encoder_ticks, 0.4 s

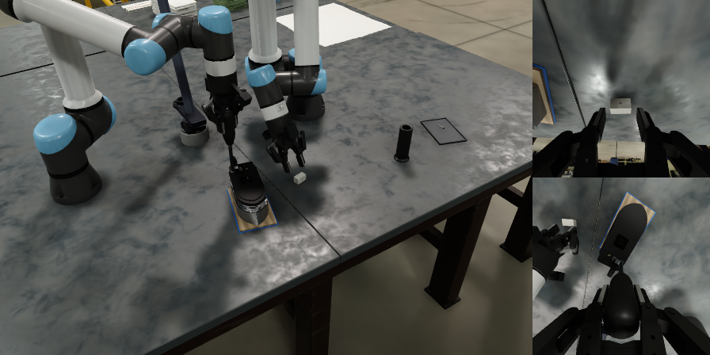R joints 41 0 106 106 90 26, 333 -8 238, 0 -1 -100, 26 -97 1, 35. L joints 29 8 149 180 108 36, 373 175 52, 47 8 -88, -17 98 0, 45. Camera 1306 -400 865, -70 36 -62, 49 87 -5
2513,2047,3259,3259,3074,2344,35,2382,2138,3745,4097,3274,2456,45

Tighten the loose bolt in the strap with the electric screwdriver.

2514,2048,3267,3270,3076,2346,0,2382,2138,3745,4097,3274,2456,45
